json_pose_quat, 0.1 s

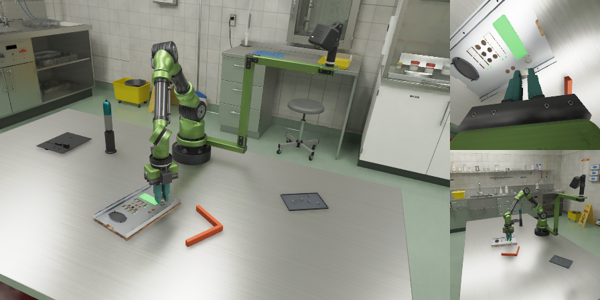R 401 98 55, -1 0 -100, -83 55 1, 16. Camera 1200 601 703, -84 -31 -44, -38 92 7
{"arm": {"position": [0.401, 0.098, 0.055], "rotation": [0.003, 0.472, -0.881, -0.002], "gripper": 0.016}}

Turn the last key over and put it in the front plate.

{"arm": {"position": [0.417, 0.086, 0.048], "rotation": [0.003, 0.590, -0.807, -0.001], "gripper": 0.012}}
